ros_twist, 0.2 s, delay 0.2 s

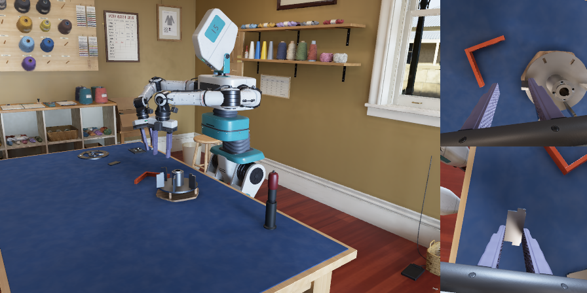R 404 -201 90, -9 31 -95, 100 4 -8, 32. L 507 162 161, 0 -10 -100, -54 84 -8, 58. Base. Camera 1181 1606 622, -55 -79 -26, -83 56 3

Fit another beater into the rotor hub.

right_twist: {linear: {x: 0.079, y: 0.032, z: 0.093}, angular: {x: 0.76, y: -0.02, z: 0.29}}
right_gripper: {position: 0.023}
left_twist: {linear: {x: -0.058, y: -0.232, z: 0.026}, angular: {x: -0.61, y: 0.08, z: 1.00}}
left_gripper: {position: 0.058}
cmd_vel: {linear: {x: 0.000, y: 0.000}, angular: {z: 0.00}}
